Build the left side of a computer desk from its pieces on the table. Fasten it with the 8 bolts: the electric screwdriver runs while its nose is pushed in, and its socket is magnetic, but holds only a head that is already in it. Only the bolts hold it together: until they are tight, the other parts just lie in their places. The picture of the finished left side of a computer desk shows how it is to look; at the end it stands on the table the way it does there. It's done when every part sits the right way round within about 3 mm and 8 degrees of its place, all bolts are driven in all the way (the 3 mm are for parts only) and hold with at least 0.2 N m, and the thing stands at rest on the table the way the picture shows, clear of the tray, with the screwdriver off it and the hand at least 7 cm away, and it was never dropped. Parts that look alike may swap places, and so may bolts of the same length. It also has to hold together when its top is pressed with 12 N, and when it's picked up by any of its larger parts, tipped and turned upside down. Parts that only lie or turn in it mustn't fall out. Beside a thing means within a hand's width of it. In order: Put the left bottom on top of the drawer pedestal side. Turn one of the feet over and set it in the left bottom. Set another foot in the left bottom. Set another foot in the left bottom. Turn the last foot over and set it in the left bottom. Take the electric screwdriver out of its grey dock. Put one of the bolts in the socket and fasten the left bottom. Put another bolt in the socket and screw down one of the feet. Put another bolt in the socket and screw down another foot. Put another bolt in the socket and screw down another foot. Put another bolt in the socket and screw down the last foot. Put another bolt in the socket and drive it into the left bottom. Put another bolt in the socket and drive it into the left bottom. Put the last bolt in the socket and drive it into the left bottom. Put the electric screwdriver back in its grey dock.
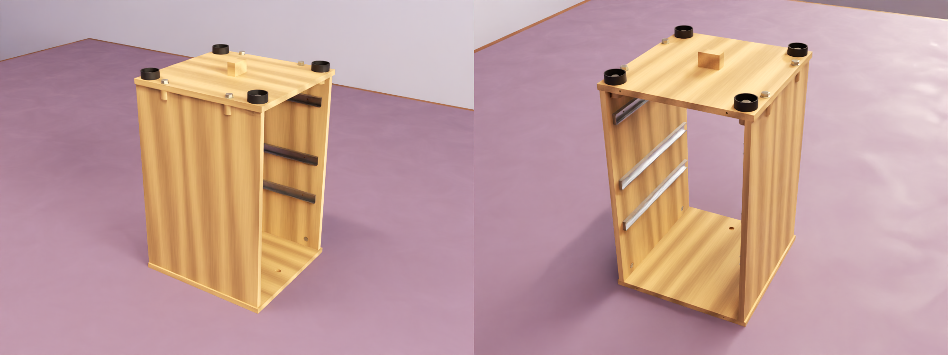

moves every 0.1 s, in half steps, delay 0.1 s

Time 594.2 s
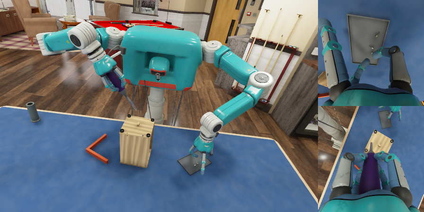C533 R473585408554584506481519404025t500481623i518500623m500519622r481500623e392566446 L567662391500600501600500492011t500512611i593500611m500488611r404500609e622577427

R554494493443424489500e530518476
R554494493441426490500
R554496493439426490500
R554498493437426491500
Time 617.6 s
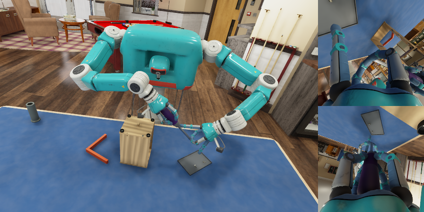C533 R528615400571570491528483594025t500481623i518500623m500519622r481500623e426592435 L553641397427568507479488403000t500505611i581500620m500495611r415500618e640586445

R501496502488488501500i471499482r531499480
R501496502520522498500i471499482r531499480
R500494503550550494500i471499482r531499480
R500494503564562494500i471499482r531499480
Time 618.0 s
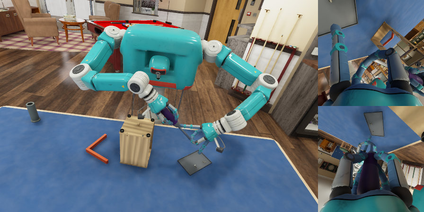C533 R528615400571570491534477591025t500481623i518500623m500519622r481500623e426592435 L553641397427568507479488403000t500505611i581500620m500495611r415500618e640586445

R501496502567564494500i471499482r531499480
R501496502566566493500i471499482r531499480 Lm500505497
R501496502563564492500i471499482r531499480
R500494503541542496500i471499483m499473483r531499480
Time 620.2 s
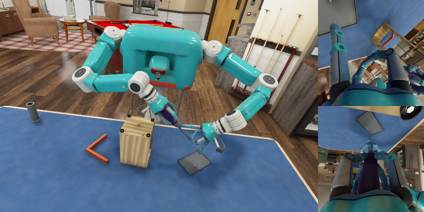C533 R528616400570571492553456572025t500480623i518500623m500519622r481500623e428596436 L553641397427568507479487403000t500504610i583500619m500496610r415500617e640586445

Ri471498482r531498480 L504498502r498500498
Ri471498482r531498480 L506504501i504500497m500503498r498500498
Ri471498482r531498480 L510506500r500500499
Ri471498482r531498480 L513508501r502500501
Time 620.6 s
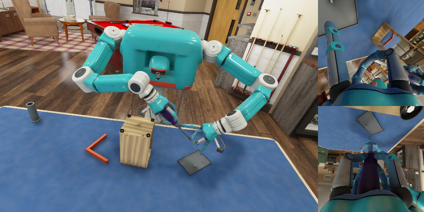C533 R528616400570571492553456572025t500480623i518500623m500519622r481500623e428596436 L554642397427568507479488403000t500504611i588500616m500496610r413500615e640586445

Ri471498482r531498480 L516510501
Ri471498482r531498480 L516512501i502500498r501500501
Ri471498482m499473483r531498480 L514512500m500502499
Ri471498482m499473483r531498480 L510508500
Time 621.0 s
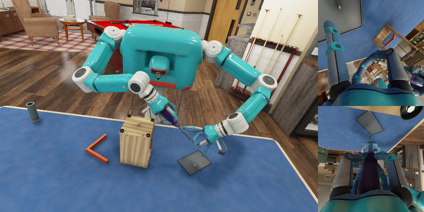C533 R528616400570570492553456572025t500480623i518500623m500519622r481500623e428596436 L557645397427568507479487403000t500504611i588500616m500496610r415500616e641588447

Ri471498482m499473483r531498480 L506502501r499500500
Ri471498482m499473483r531498480 Li504500497
Ri471498482m499473483r531498480
Ri471498482m499473483r531498480 Lr498500498
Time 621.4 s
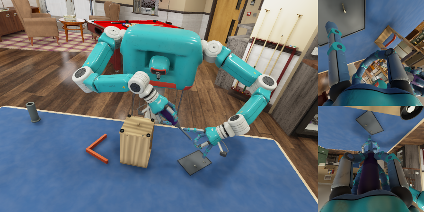C533 R528616400571570492553456572025t500480623i518500623m500519622r481500623e428596436 L558646397427568507479487403000t500504611i586500616m500496610r413500616e641588447

Ri471498482m499473483r531498480 Lr497500497
Ri471498482m499473483r531498480 Lr497500498
Ri471498482m499473483r531498480 Lr501500501
Ri471498482m499473483r531498480
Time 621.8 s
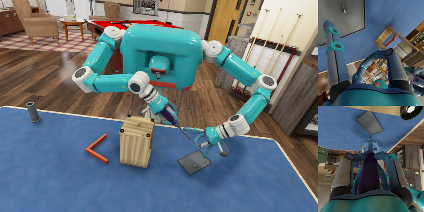C533 R528616400571570492553456572025t500480623i518500623m500519622r481500623e428596436 L558646397427568507479487403000t500504611i588500615m500496610r410500614e641588447

Ri471498482m499473483r531498480 Lr501500500
Ri471498482m499473483r531498480 Lr499500499
Ri471498482m499473483r531498480 Lr499500499
Ri471498482m499473483r531498480 Lr501500501
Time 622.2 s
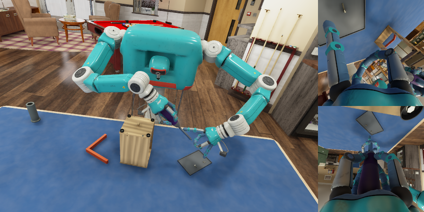C533 R528616400571570492553456572025t500480623i518500623m500519622r481500623e428596436 L558646397427568507479487403000t500504611i589500615m500496610r412500615e641588447

Ri471498482m499473483r531498480
Ri471498482m499473483r531498480
Ri471498482m499473483r531498480 Lr501500500
Ri471498482m499473483r531498480 Lr499500499
Ri471498482m499473483r531498480 Lr500500499
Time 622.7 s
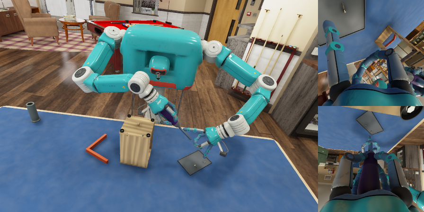C533 R528616400571570492553456572025t500480623i518500623m500519622r481500623e428596436 L558646397427568507479487403000t500504611i589500615m500496610r414500616e641588447

Ri471498482m499473483r531498480 Lr501500500
Ri471498482m499473483r531498480 Lr501500500
Ri471498482m499473483r531498480
Ri471498482m499473483r531498480
Ri471498482m499473483r531498480
Ri471498482m499473483r531498480
Ri471498482m499473483r531498480
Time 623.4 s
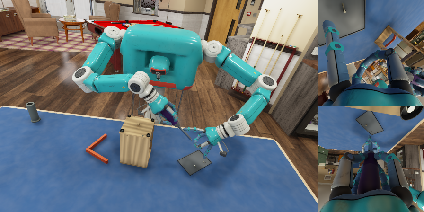C533 R528616400571570492553456572025t500480623i518500623m500519622r481500623e428596436 L558646397427568507479487403000t500504611i589500615m500496610r414500616e641588447

Ri471498482m499473483r531498480
Ri471498482m499473483r531498480
Ri471498482m499473483r531498480
Ri471498482m499473483r531498480
Ri471498482m499473483r531498480
Ri471498482m499473483r531498480
Ri471498482m499473483r531498480
Ri471498482m499473483r531498480
Ri471498482m499473483r531498480
Ri471498482m499473483r531498480
Ri471498482m499473483r531498480
Ri471498482m499473483r531498480
Ri471498482m499473483r531498480
Ri471498482m499473483r531498480
Ri471498482r531498480
Ri471498482r531498480
Ri471498482r531498480
Ri471498482r531498480
Ri471498482r531498480
Ri471498482r531498480
Ri471498482r531498480
Ri471498482r531498480
Ri471498482r531498480
Ri471498482r531498480
Ri471498482r531498480
Ri471498482r531498480
Ri471498482r531498480
Ri471498482r531498480
Ri471498482r531498480
Ri471498482r531498480
Ri471498482r531498480
Ri471498482r531498480
Ri471498482r531498480
Ri471497482r531498480
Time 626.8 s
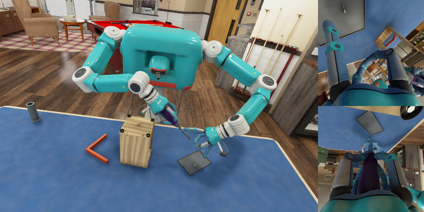C533 R528616400571570492553456572025t500480623i518500623m500519622r481500623e428596436 L558646397427568507479487403000t500504611i589500615m500496610r414500616e641588447

Ri471497482r531498480
Ri471497482r531498480
Ri471497482r531498480
Ri471497482r531498480
Ri471497482r531497480
Ri471497482r531497480
Ri471497482r531497480
Ri471497482r531497480
Ri471497482r531497480
Ri471497482r531497480
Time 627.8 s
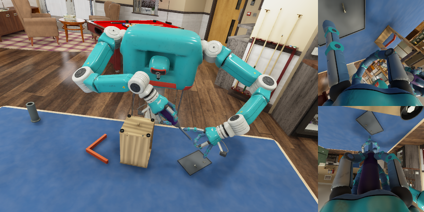C533 R528616400571570492553456572025t500480623i518500623m500519622r481500623e428596436 L558646397427568507479487403000t500504611i589500615m500496610r414500616e641588447

Ri471497482r531497480
Ri471497482r531497480
Ri471497482r531497480 Li502500498
R492488503i471497482r531497480 L506488501t500499499i503500497m500501499r498500500
R483478504i471497482r531497480 L517480500t500501500m500499500r493500496
R470462506500498503500i471497482r531497480 L526476499497502495500t500507501i504500497m500493501r491500494
R459448507497496507500i471497482r531497480 L531476495490508490500t500507500i510500492
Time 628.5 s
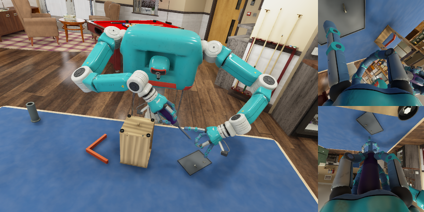C533 R526614400571570492553456572025t500480623i518500623m500519622r481500623e427596436 L560645397427568507479488403000t500505611i588500615m500495610r411500614e642587448

R454434511492490516500i471497482r531497480 L525488490483516480500
R453428516488484528500i471497482r531497480 L512506486476524470500i506500495m500497500r497500497
R458424520486476539500i471497482r531497480 L501520484473530462500t500501500
R463424524484468546500i471497482r531497480 L497528485474536460500
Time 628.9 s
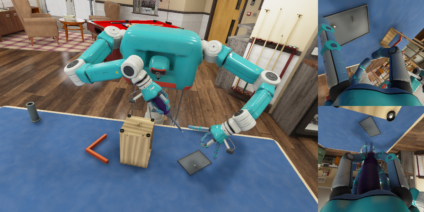C533 R515600403559580493552469580025t500480623i518500623m500519622r481500623e422579432 L565645394441581506463479410009t500511611i596500609m500489611r406500610e641581444

R469430525486464549500i471497482r531497480 L495532486476538459500
R470434524489464550500i471497482r531497480 L494532485477540457500r498500498
R473442524493464549500i471497482r531497480 L494532485480542458500
R475450523496464547500i471497482r531497480e538406498 L494532485484542457500
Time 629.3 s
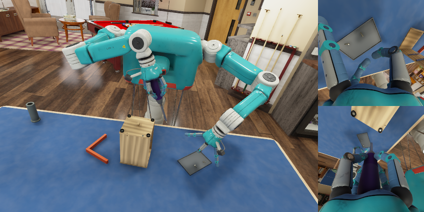C533 R508586408529596496535494593025t500480623i518500623m500519622r481500623e429559428 L565652390470595503432481429009t500512611i597500608m500489611r407500611e631580434

R479464519499468540500i471497482r531497480e528410505 L495532486488538462500r498500498e443498457
R483478514499476530500i471497482r531497480e519432506 L495530489492532469500
R491494511500484517500i471497482r531497480 L497522492497520478500
R496506508500494507500i471497482r531497480 L497520500498510487500r498500498
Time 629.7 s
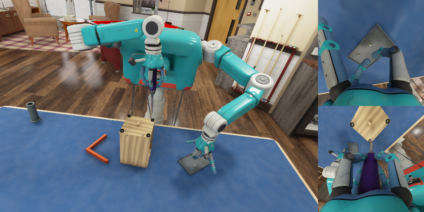C533 R503581411505600498517501599025t500481623i518500623m500519622r481500623e433546429 L565659387494600500414495449010t500512611i597500608m500489611r408500612e622580428

R500506503500498503500i471497482r531497480 L498512501499506496500
Ri471497482r531497480 Lr496500496
Ri471497482r531497480 L500496503500500500500
Ri471497482r531497480
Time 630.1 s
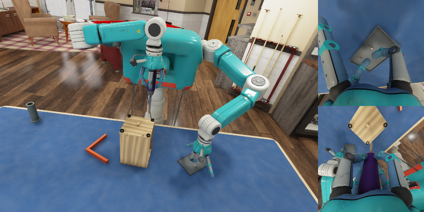C533 R503583411501600498513502599025t500480623i518500623m500519622r481500623e434546429 L564662387500600500411500454010t500512611i597500608m500489611r408500613e618581426

Ri471497482r531497480
Ri471497482r531497480
Ri471497482r531497480
Ri471497482r531497480
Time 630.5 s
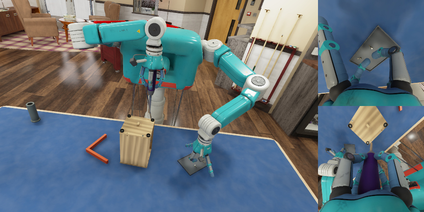C533 R503582411501600498514502599025t500480623i518500623m500519622r481500623e434546429 L564662387500600500411500454010t500512611i597500608m500489611r408500612e618581426

Ri471497482r531497480
Ri471497482r531497480
Ri471497482r531497480
Ri471497482r531497480
Ri471497482r531497480
Ri471497482r531497480
Ri471497482r531497480
Ri471497482r531497480
Ri471497482r531497480
Ri471497482r531497480
Ri471497482r531497480
